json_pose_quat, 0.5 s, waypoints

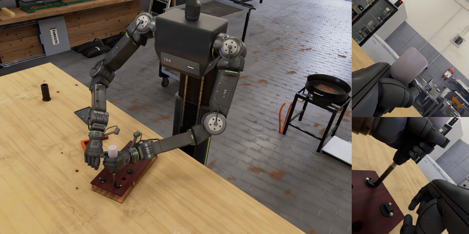R 577 -97 848, 23 13 -97, 84 48 26, 2, tips 14 28 91, 15 50 92, 5 36 62, -9 34 56, -18 33 50. L 609 -52 953, 51 -86 6, -85 -51 -13, 0, tips 29 -53 86, 16 -30 59, 5 -29 59, -7 -25 56, -18 -24 53. Base. Camera 1280 594 1787, -73 -37 -57, -50 86 8
{"right": {"position": [0.577, -0.097, 0.848], "rotation": [0.067, 0.495, 0.859, 0.112], "gripper": 0.002, "thumb": [0.014, 0.028, 0.091], "index": [0.015, 0.050, 0.092], "middle": [0.005, 0.036, 0.062], "ring": [-0.009, 0.034, 0.056], "little": [-0.018, 0.033, 0.050]}, "left": {"position": [0.609, -0.052, 0.953], "rotation": [0.319, 0.573, -0.379, 0.653], "gripper": 0.000, "thumb": [0.029, -0.053, 0.086], "index": [0.016, -0.030, 0.059], "middle": [0.005, -0.029, 0.059], "ring": [-0.007, -0.025, 0.056], "little": [-0.018, -0.024, 0.053]}, "base": [0.000, 0.000, 0.000]}

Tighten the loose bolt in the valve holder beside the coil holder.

{"right": {"position": [0.577, -0.097, 0.847], "rotation": [0.062, 0.497, 0.858, 0.111], "thumb": [0.014, 0.028, 0.092], "middle": [0.005, 0.036, 0.061], "ring": [-0.009, 0.033, 0.055]}, "left": {"position": [0.609, -0.052, 0.947], "rotation": [0.322, 0.571, -0.375, 0.656], "thumb": [0.028, -0.055, 0.085], "index": [0.018, -0.040, 0.047], "middle": [0.004, -0.038, 0.049], "ring": [-0.009, -0.035, 0.043], "little": [-0.018, -0.034, 0.037]}}
